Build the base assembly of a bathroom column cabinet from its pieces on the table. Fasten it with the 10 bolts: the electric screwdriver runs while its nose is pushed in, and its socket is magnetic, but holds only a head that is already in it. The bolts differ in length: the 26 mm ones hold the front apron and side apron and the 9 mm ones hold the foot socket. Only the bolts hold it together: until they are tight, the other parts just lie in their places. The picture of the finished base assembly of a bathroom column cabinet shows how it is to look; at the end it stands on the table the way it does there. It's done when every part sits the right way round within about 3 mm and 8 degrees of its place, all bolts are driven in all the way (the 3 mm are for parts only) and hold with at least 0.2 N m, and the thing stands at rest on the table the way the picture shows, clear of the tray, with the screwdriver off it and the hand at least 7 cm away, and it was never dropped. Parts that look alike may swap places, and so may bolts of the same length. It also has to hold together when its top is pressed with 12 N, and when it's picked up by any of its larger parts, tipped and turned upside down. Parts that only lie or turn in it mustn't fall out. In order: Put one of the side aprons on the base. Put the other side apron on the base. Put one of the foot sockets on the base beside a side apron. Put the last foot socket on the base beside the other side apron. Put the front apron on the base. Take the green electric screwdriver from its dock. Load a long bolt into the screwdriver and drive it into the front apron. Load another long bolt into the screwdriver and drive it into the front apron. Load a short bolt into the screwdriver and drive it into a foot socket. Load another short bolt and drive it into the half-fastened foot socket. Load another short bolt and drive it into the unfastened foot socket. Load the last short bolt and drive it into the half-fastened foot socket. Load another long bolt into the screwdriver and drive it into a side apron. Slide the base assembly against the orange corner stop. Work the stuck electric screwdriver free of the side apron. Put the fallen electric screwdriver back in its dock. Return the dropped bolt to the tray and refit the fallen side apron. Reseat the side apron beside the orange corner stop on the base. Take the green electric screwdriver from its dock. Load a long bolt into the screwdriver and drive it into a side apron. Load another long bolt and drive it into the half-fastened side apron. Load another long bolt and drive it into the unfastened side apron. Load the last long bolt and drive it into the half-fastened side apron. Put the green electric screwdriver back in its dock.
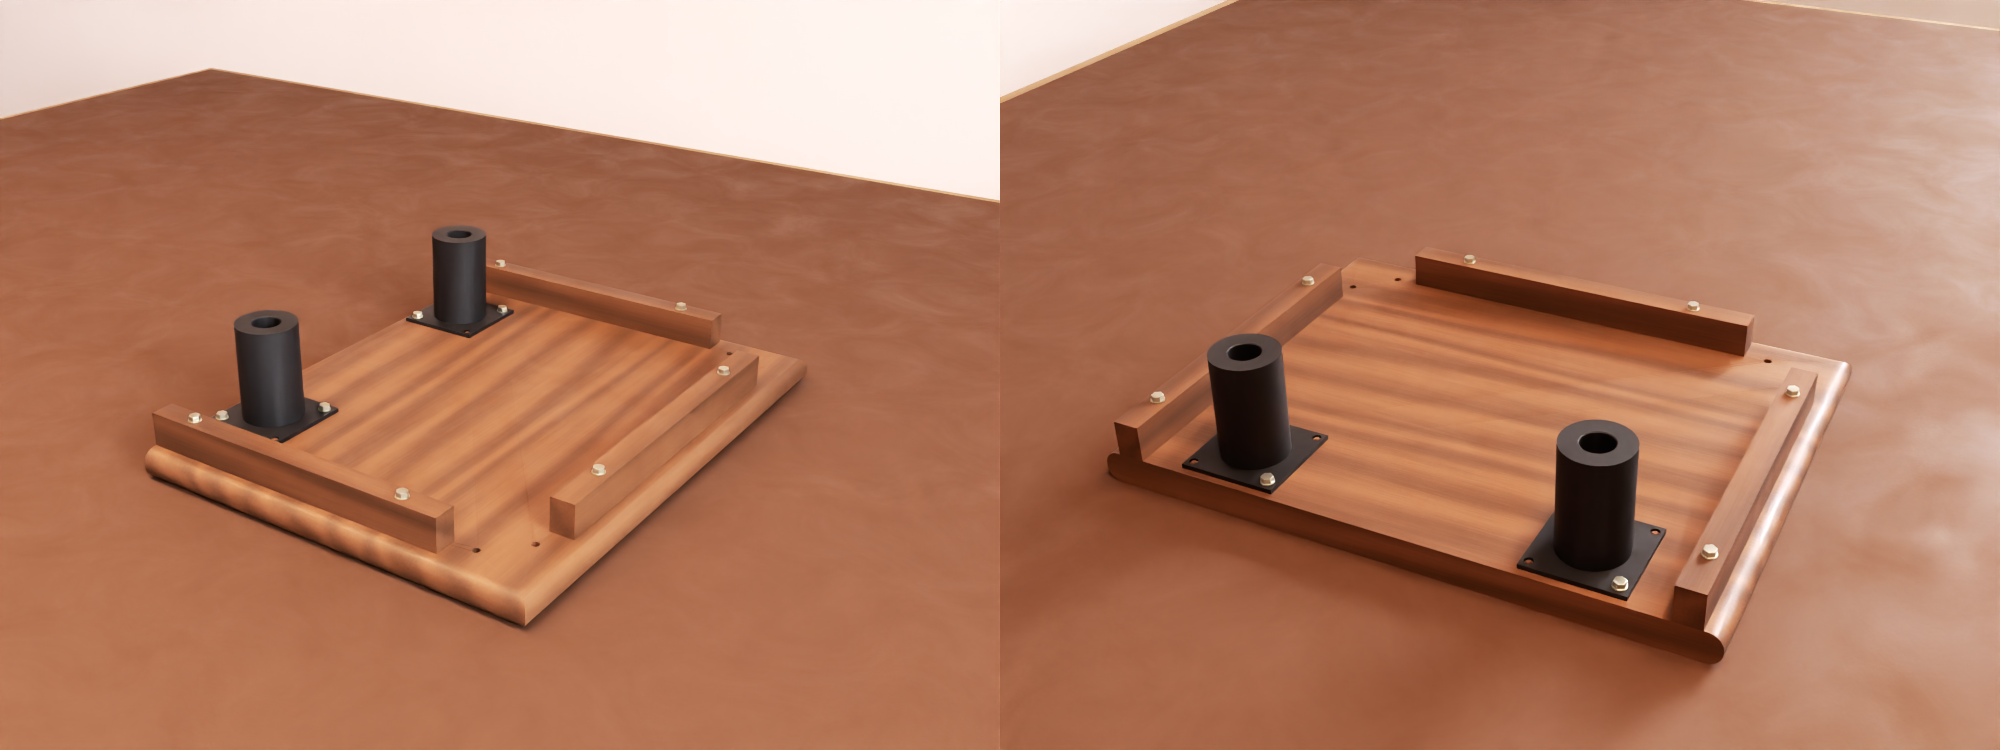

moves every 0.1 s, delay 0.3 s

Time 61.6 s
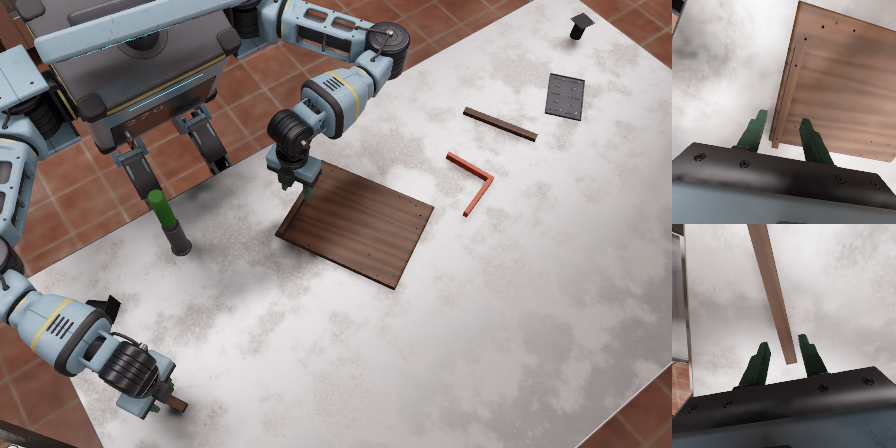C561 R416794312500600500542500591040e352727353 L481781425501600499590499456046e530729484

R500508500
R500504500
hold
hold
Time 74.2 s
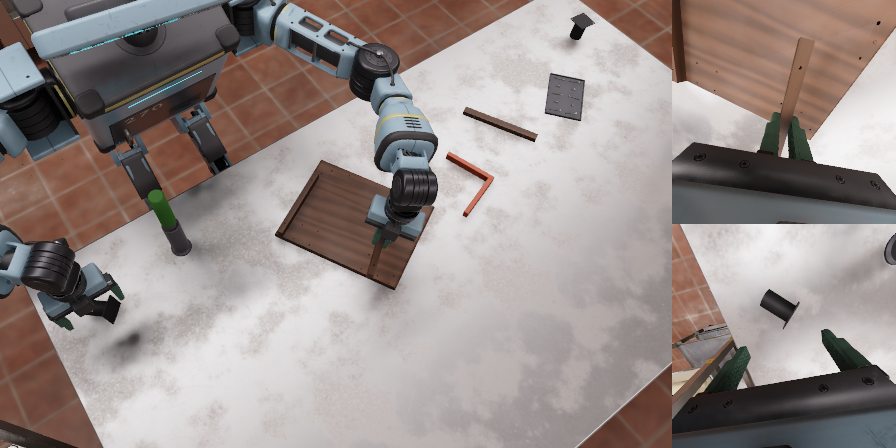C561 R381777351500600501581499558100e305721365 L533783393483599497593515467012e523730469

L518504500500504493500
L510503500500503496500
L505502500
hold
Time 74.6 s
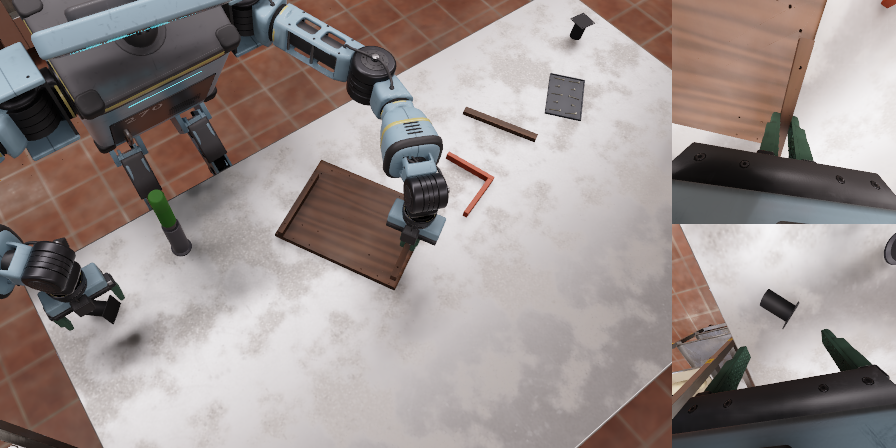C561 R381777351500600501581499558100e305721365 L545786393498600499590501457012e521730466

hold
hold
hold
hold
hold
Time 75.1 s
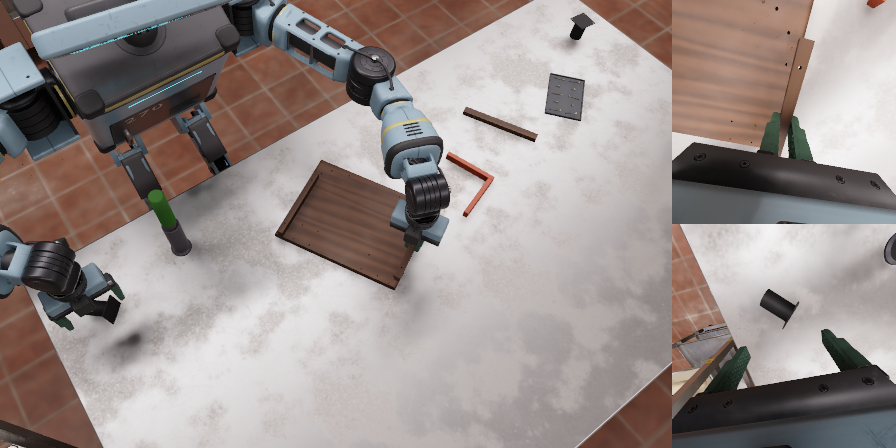C561 R381777351500600501581499558100e305721365 L547786393500600499590500456012e521730466

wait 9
L499501500
L498505501
L497510502
L495514502e503504505
L494514502500500499500
L496510501
L498505500
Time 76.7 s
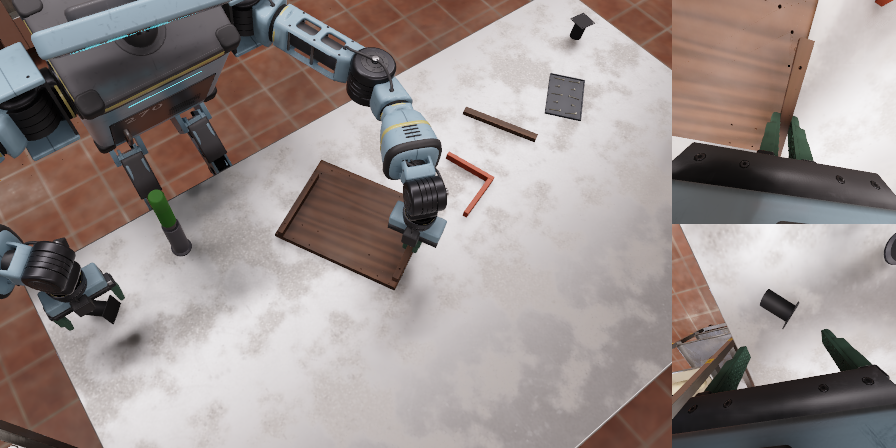C561 R381777351500600501581499558100e305721365 L545790394500600499590500456012e522731467

hold
hold
L499500500
hold
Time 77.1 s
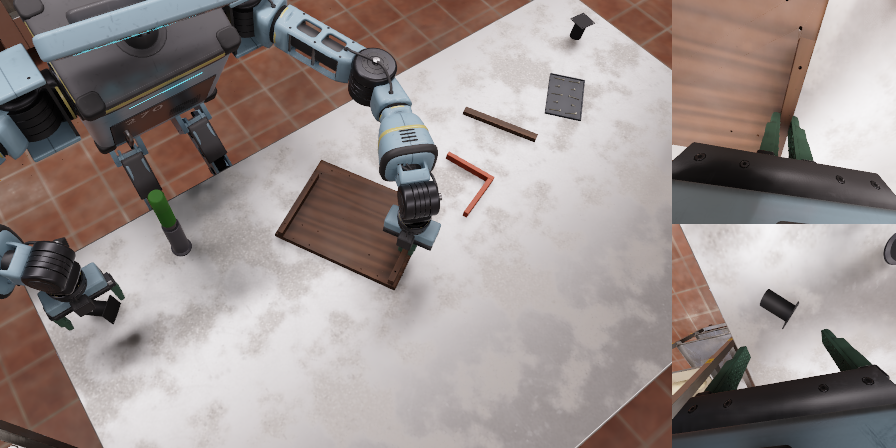C561 R381777351500600501581499558100e305722365 L544793394501600499590499456012e522733468

hold
hold
hold
hold
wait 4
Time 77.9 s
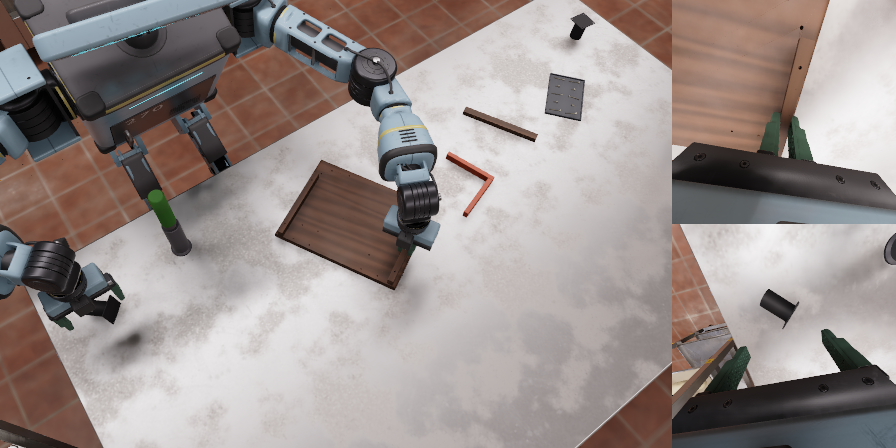C561 R381777351500600501581499558100e305722365 L544793394501600499590499456012e522733468

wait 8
L501502500
L501504500500501500500
L500504500
L500504500
L500504500
L500504501
L500504500
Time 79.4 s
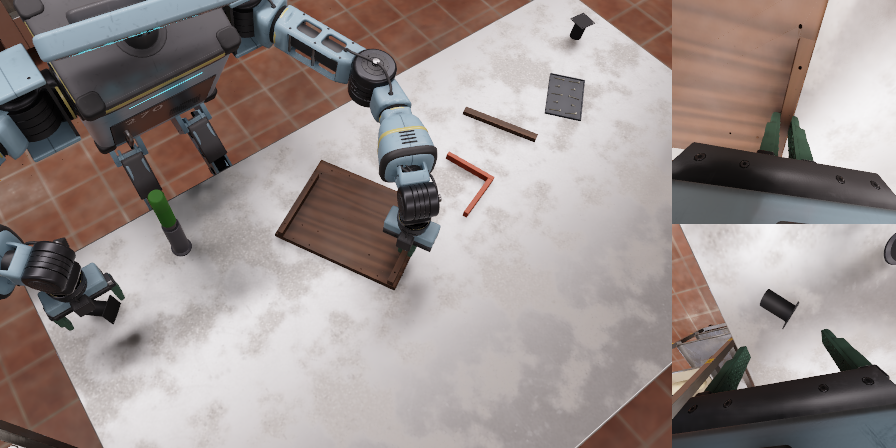C561 R381777351500600501581499558100e305722365 L544795394501600499590499456012e522733468

hold
L501504500
hold
hold
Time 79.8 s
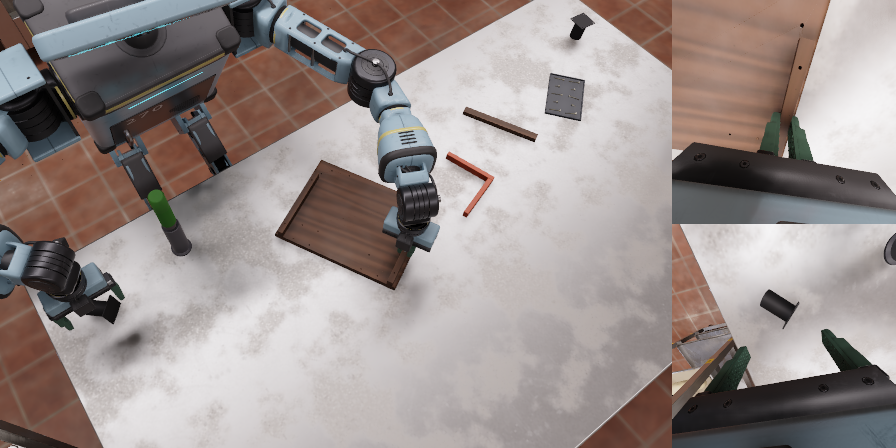C561 R381777351500600501581499558100e305722365 L544795394501600499590499456012e522734468

hold
Le497518500
Re500496500
hold
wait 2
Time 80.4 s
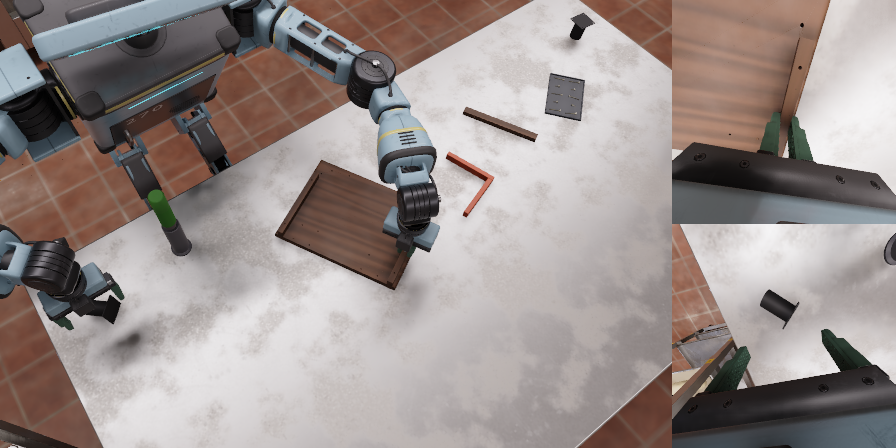C561 R381777351500600501581499558100e305721365 L544795394501600499590499456012e521738468

hold
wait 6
L501503500500500500514
L501502500500500500512
L501499500500500500516
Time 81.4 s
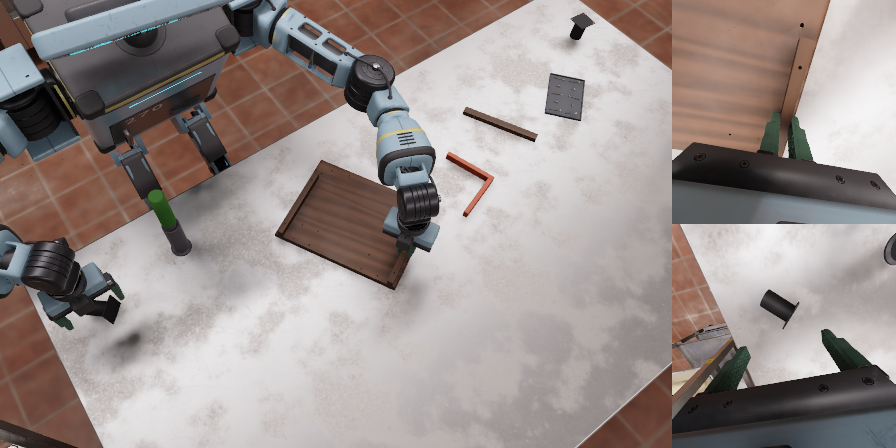C561 R381777351500600501581499558100e305721365 L544795394501600499590499456012e521737468

L500493500
L499485501500500499515
L499478501
L500475500500500500506
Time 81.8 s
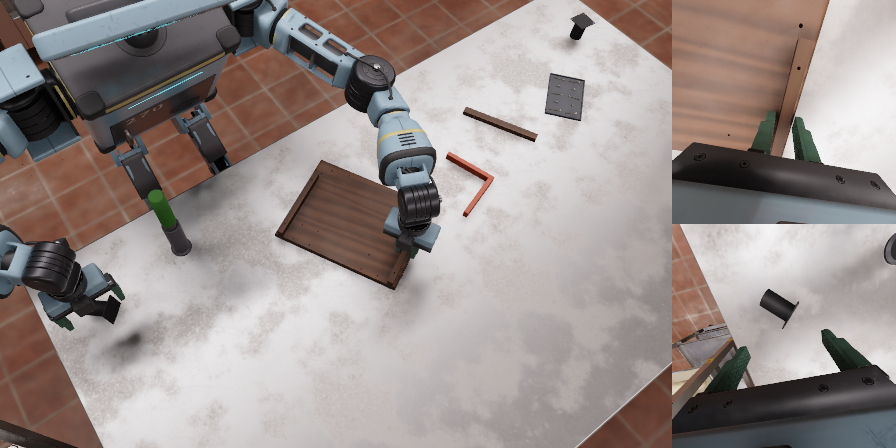C561 R381777351500600501581499558100e305721365 L544794394500600499590499456028e521737468

L501476500
L500481500
L500488500
L500494500
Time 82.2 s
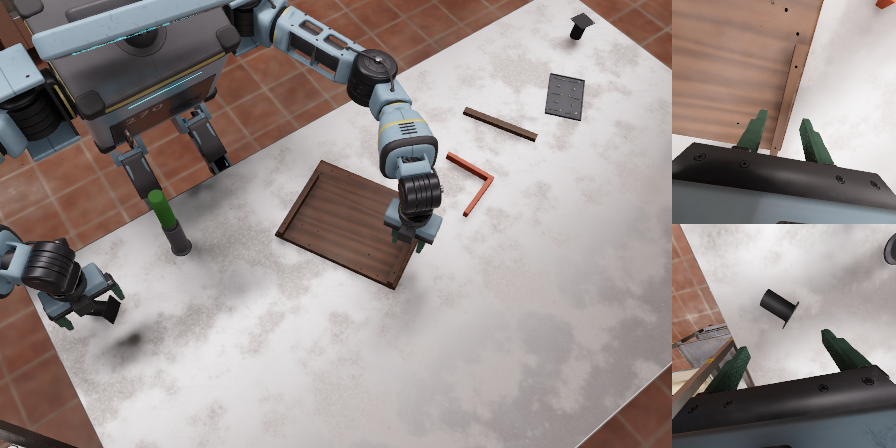C561 R381777351500600501581499558100e305721365 L544784394501600499590499456046e522733469

L500498500
hold
hold
hold
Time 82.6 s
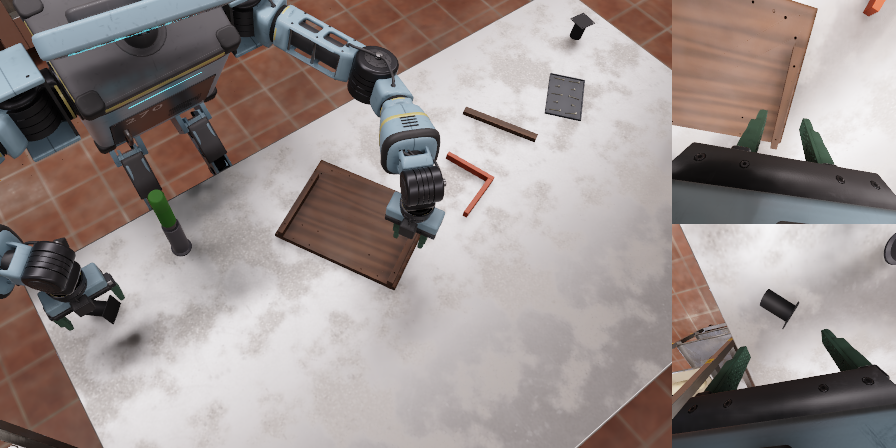C561 R381777351500600501581499558100e305721365 L544781394501600499590499456046e523731468

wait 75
R499501501500498500494
R498503502499493499500
R496506504498486498482
R494508507498478497500
R494510510498472496480
R495512511497469495500
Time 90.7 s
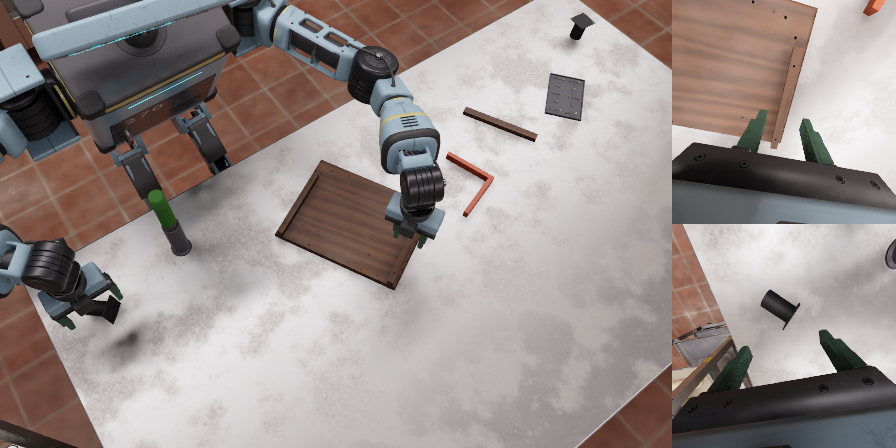C561 R381778351501600500577499564087e304721366 L544781394501600499590499456046e522731468

R496512510497470495492
R496510508497473495500
R496508507498479496500
R497505505499486498500
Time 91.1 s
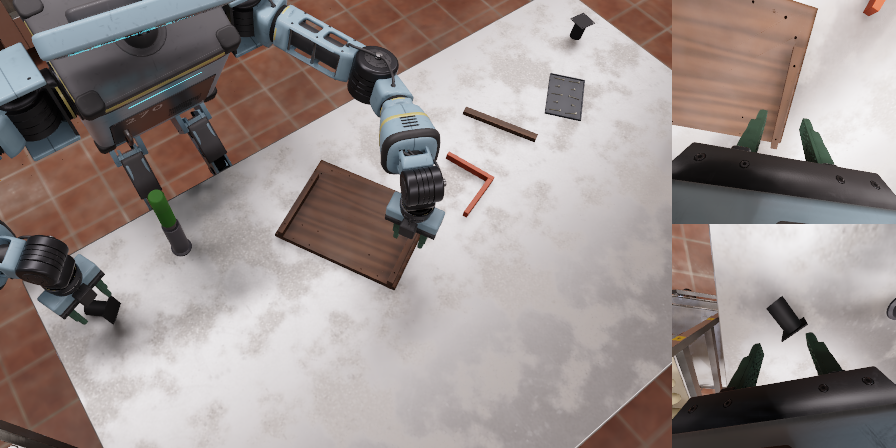C561 R378783356508600498543498590056e297723371 L544781394501600499590499456046e522731468

R499503503500492499500
R500501501
R500500500500500500500
hold
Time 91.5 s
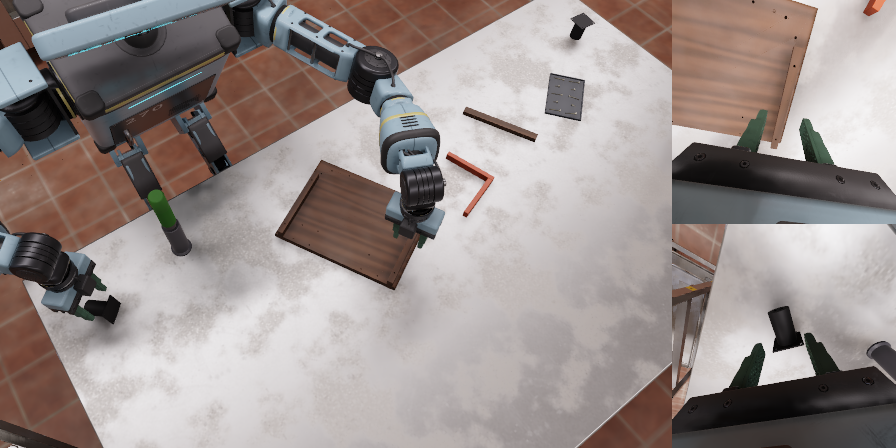C561 R377786358514599499516499599056e294724374 L544781394501600499590499456046e522731468

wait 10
R500502500
R501505499
R501510499
R501515499
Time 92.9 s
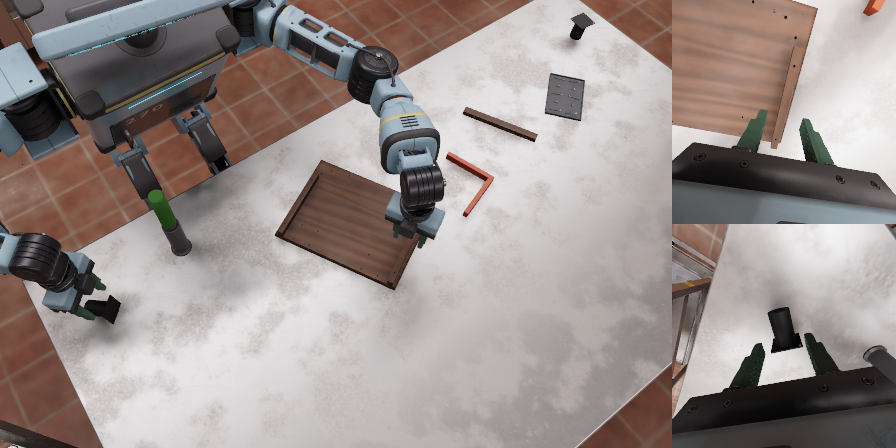C561 R377786358514599499515499599056e294724374 L544781394501600499590499456046e522731468

R501517499
R502517500
R503515501
R503510501
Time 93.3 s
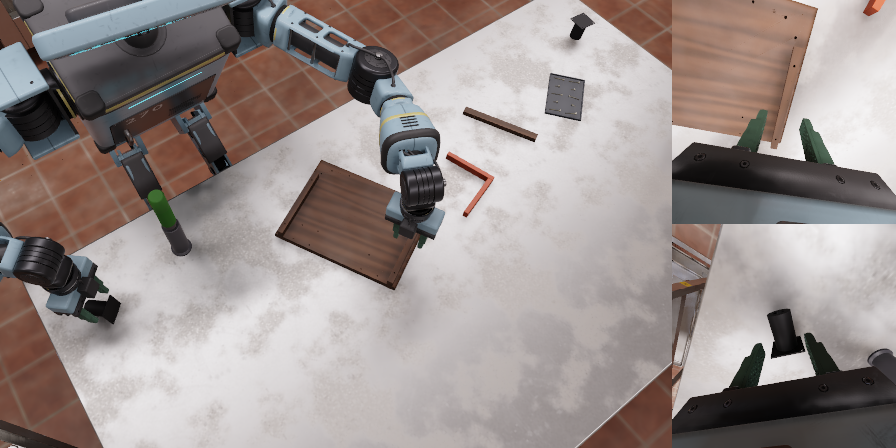C561 R377791358514599499515499599056e295725373 L544781394501600499590499456046e522731468

R501505500
R500502500
hold
hold
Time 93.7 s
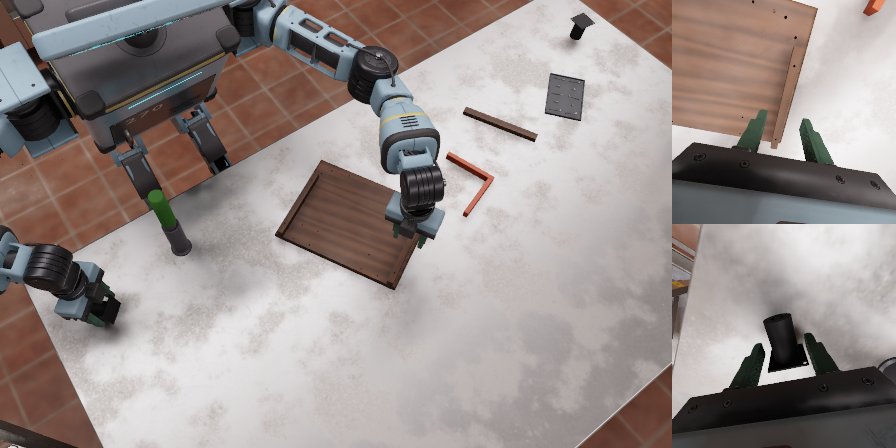C561 R378796358514599499515499599056e296727372 L544781394501600499590499456046e522731468

R500500500499500500460
R500500500499500500460
R500500500500500500460
R500500500500500500463
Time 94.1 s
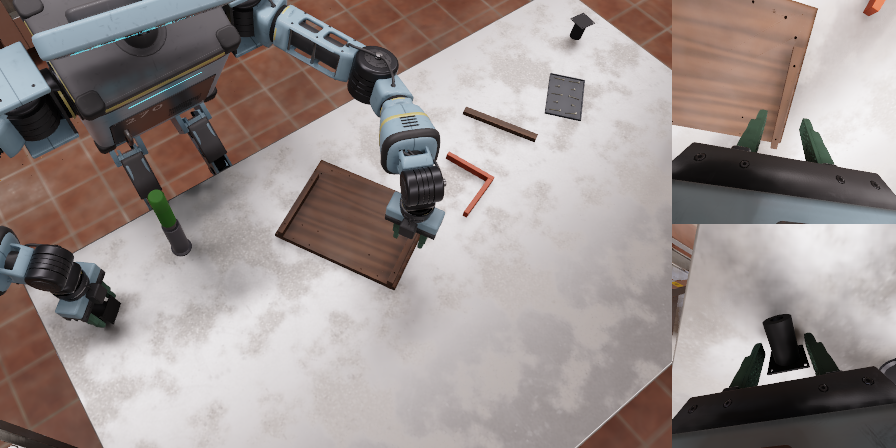C561 R378797358514599498515500599052e296727372 L544781394501600499590499456046e522731468

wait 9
R500499500 L499500500
R500495500 L495498500500502499500
R500489499501501500500 L490496500499505498503
R502479500502502500500 L481493500499510496500
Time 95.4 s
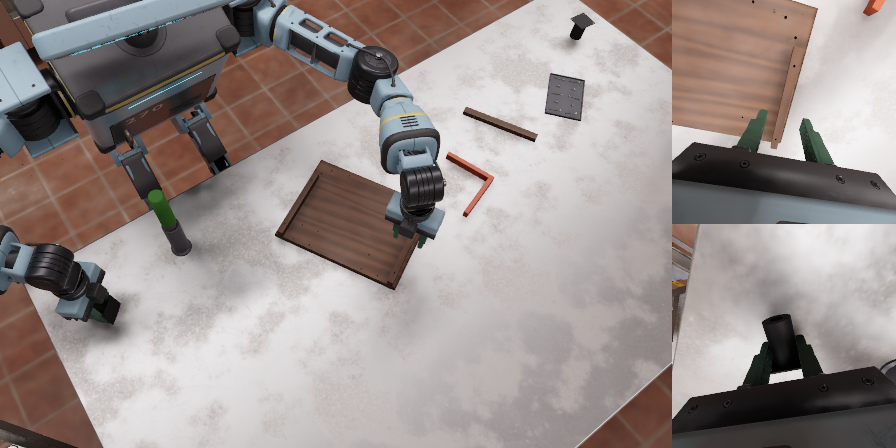C561 R378797358514599498515500599033e296727372 L544781394501600499590499456046e523731468

R507470502504503500500 L471490500498515494503
R516468509510508501500e516490487 L462487500498519493500
R526469514517514503500 L455485501498521492503e504494506
R534475516522518503500 L453484500498522491500
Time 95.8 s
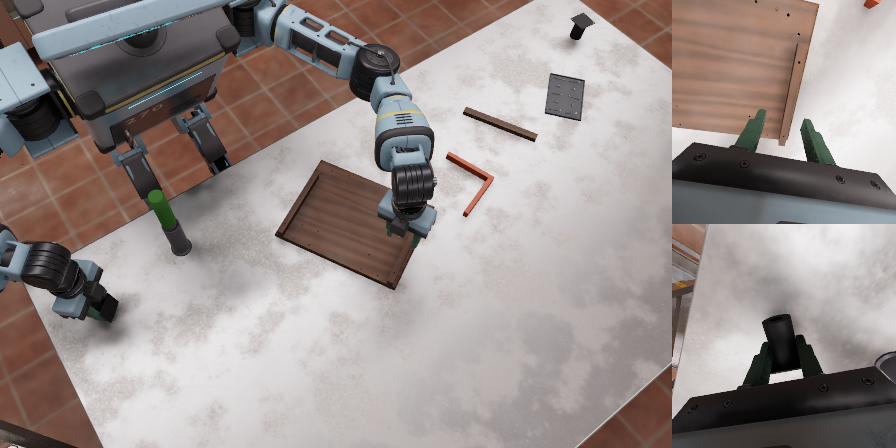C561 R379790358514599500517498599033e296725371 L537778394506600498584494446052e524731472

R539482518525520503500 L453483499497523491504
R540488519526521503500 L452485498498523492500
R540489518526521503500 L454484498498522492503
R541490518526521503500 L454484498498523491500
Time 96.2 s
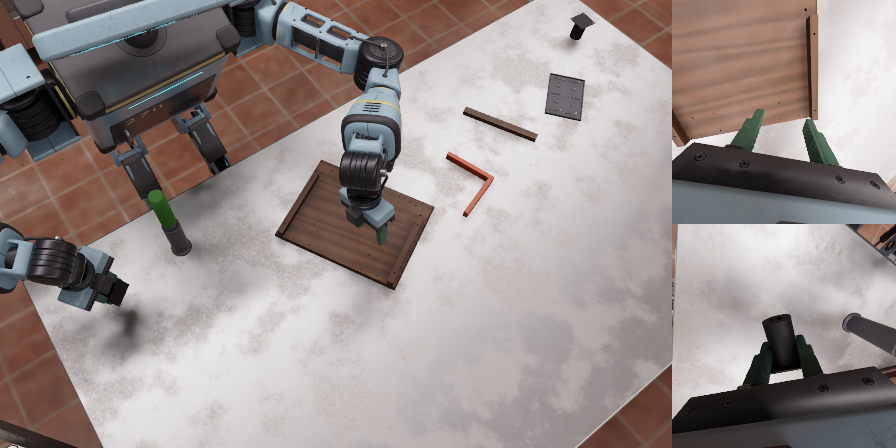C561 R391777364513596524539473588033e310721362 L517771394517598490560482422059e525729473

R542489518525521503500 L453485499497523491503
R542488517525521503500 L453485500497523492500e491487485
R542488516526521503500 L454484500498522491504
R542489516526521503500e519510496 L454485499498522491500
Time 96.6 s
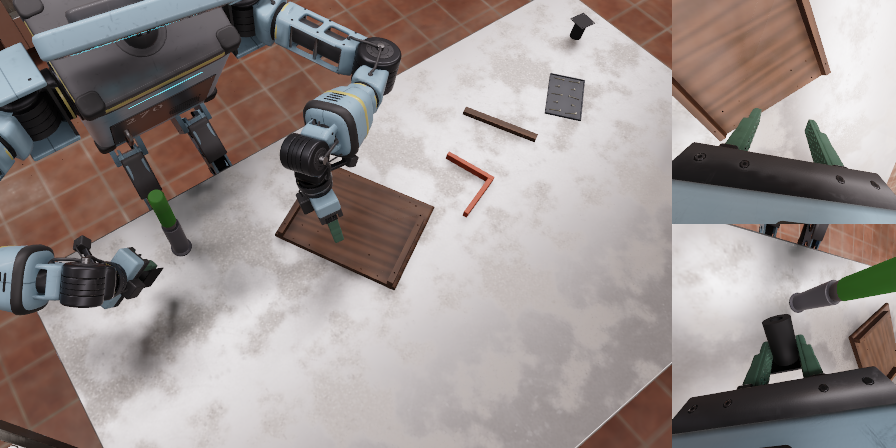C561 R410772373520581555565447554033e324724356 L496764393525594479526472408065e523726468

R543490515525522502500 L452485499498523491500
R542491514524521502500 L452485499497523491500
R539491513523520503500 L452487499497522492500
R532491509520517502500 L456487499498521492500
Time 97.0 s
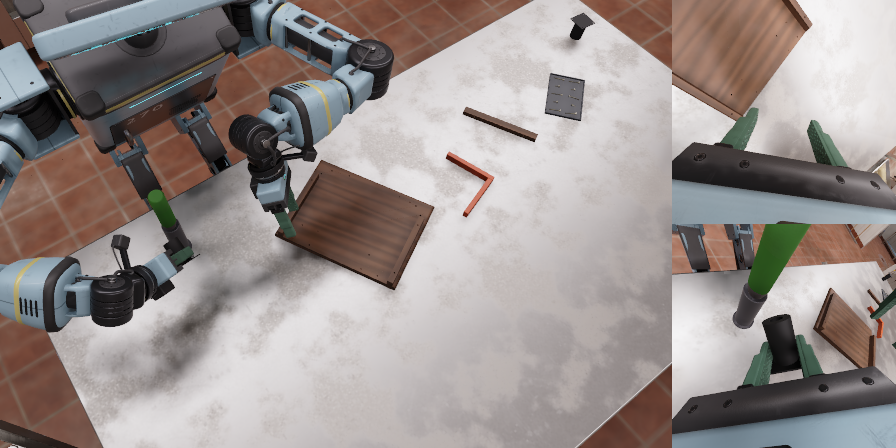C561 R429767380537557573579439508033e333729354 L476757393529590466489467406069e517719459

R524493507515513501500 L460489499498519493500
R516495505510509501500 L467490500498515494500
R510496503506505501500 L474492501499512495500
R505498501503503500500 L482494500499508497500
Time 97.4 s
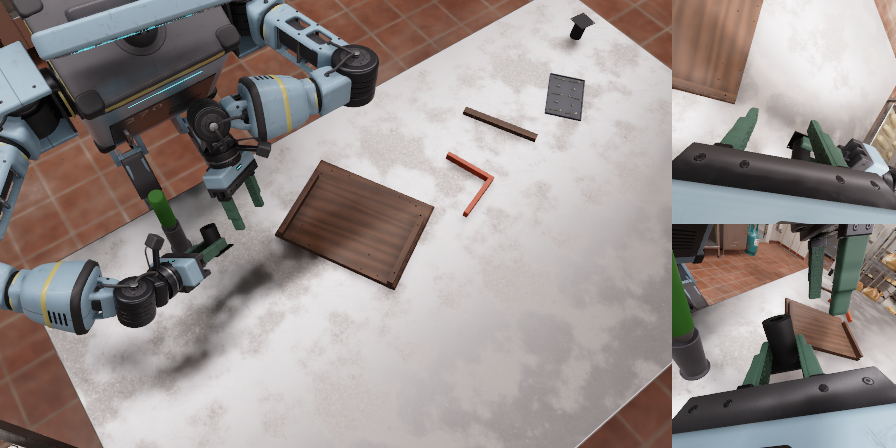C561 R444763385556535575578447466033e338735354 L455752392527584453455468417069e508714450

L489497499499505499500
L495499499
L499499500
hold
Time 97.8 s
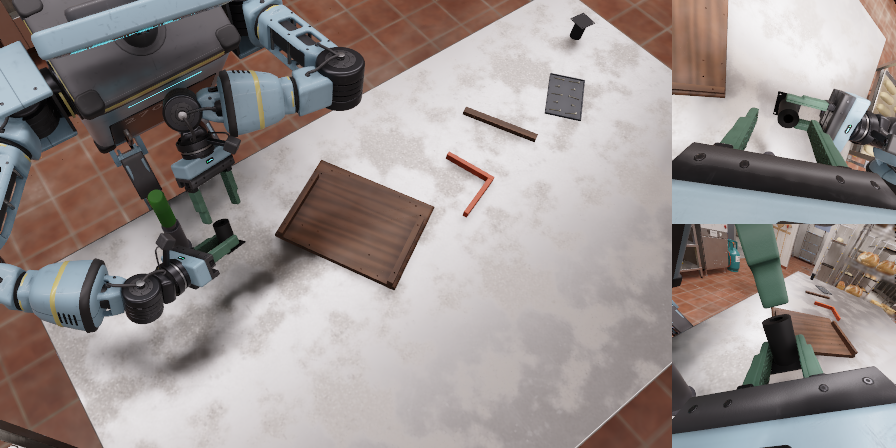C561 R448762386561529574576451456033e339736354 L445748392524582447440470426069e504711447

hold
hold
hold
hold
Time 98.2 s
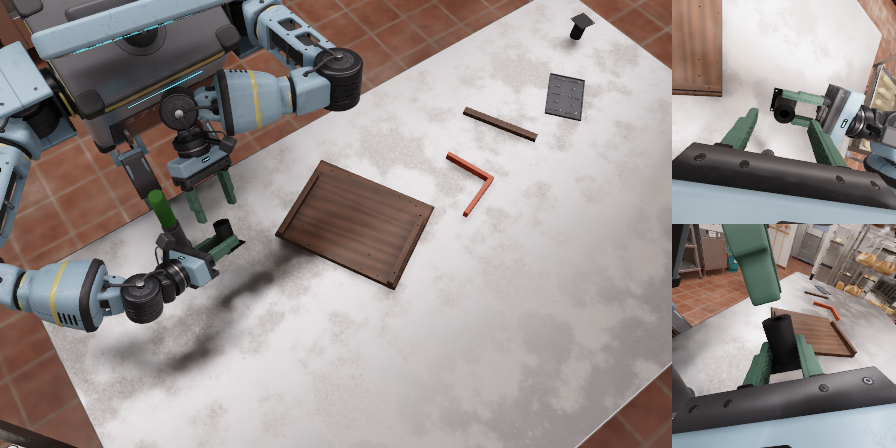C561 R448762386561529574575451456033e339736354 L444748392523582447439470426069e503711447

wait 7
L501503498
L502507496
L503512492
L504517488501501500500
L504519488
L504518490
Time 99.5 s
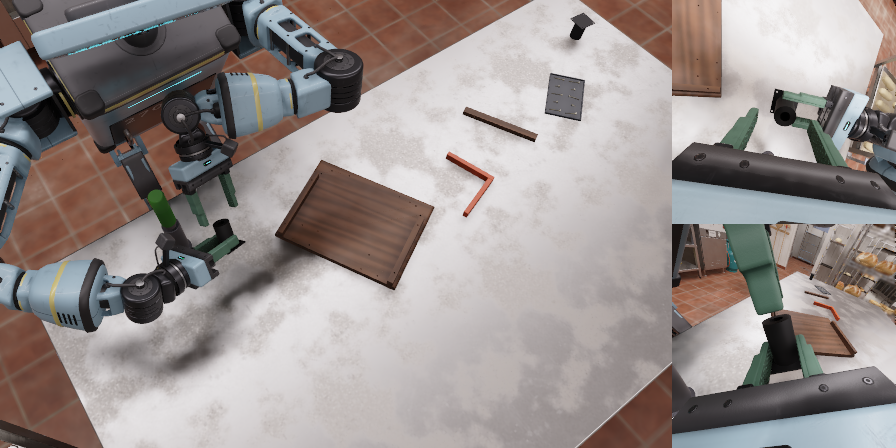C561 R448762386561529574575451457033e339736354 L445751390523582447440470426069e504713447

L503515493
L501509495
L500504497
hold
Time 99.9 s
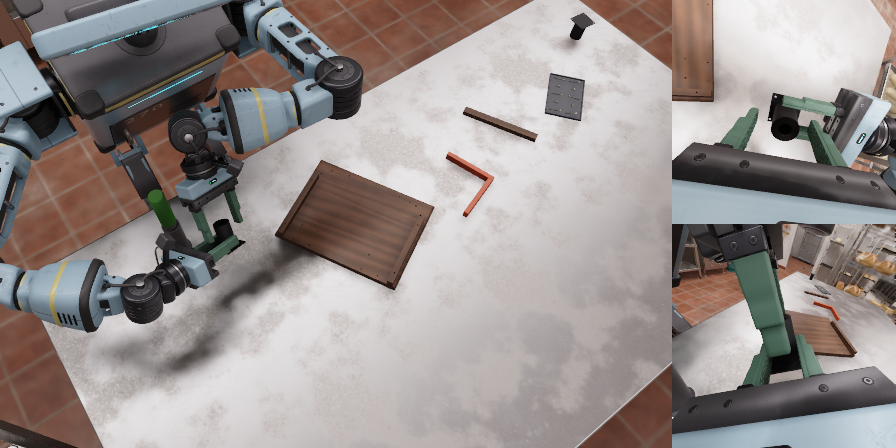C561 R448762386561529574575451456033e339736354 L447759386523582448439470427069e504718446

L500500500
L500500500500500500460
L500500500500500500460
L500500500500500500460
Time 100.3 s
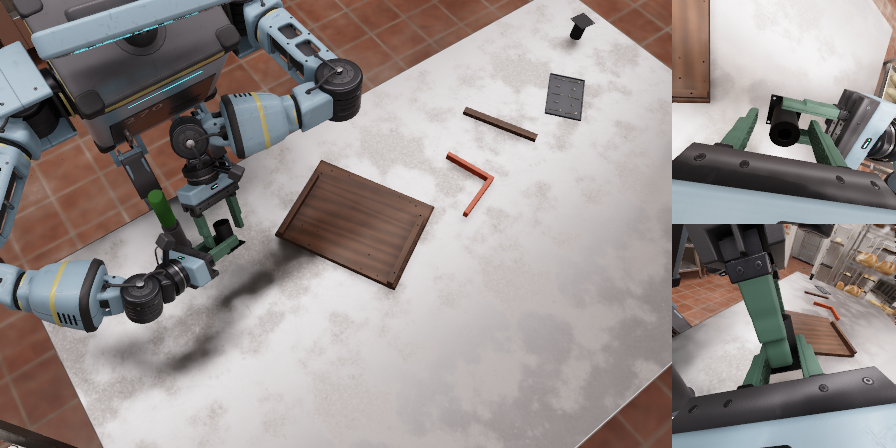C561 R448762386561529574575451457033e339736354 L447760385523582448439470427069e504718446

L500500500500500500460
L500500501500500500490
L500500501500500500490
L500500500500500500490
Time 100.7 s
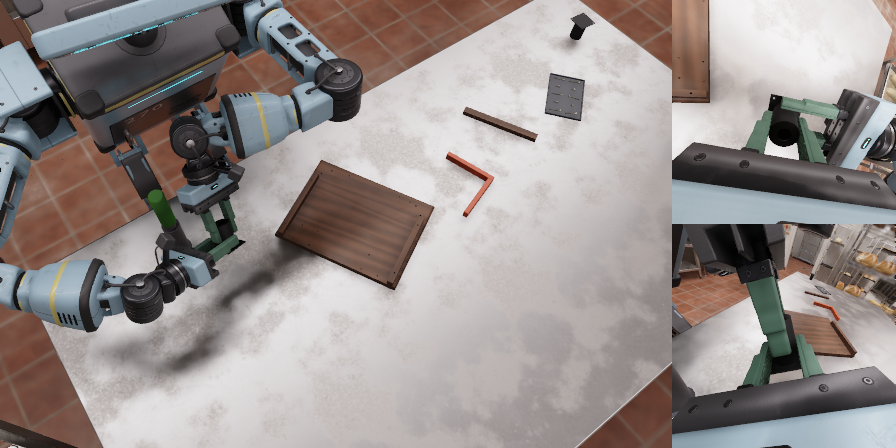C561 R448762386561529574575451457033e339736355 L447760385523582448439470427033e504718446

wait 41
R500500500500500500523
hold
hold
hold
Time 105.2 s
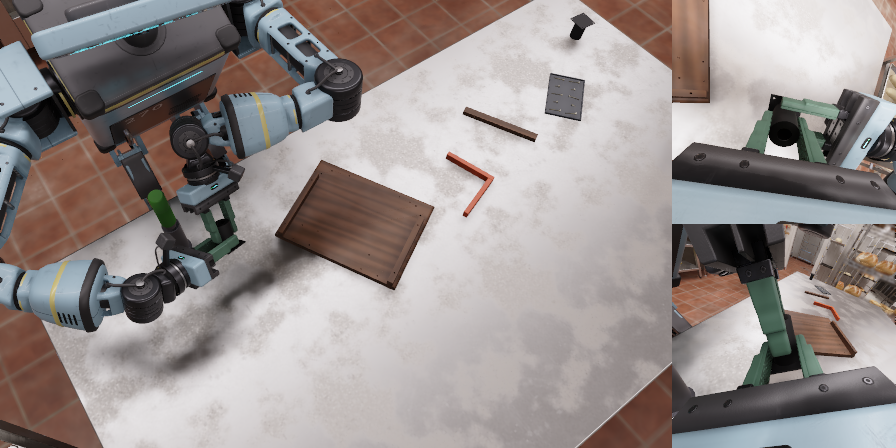C561 R448762386561529574575451457043e339736354 L447760385523582448439470427033e504718446

R499499498
R496497495
R491495489
R482492480498499501500
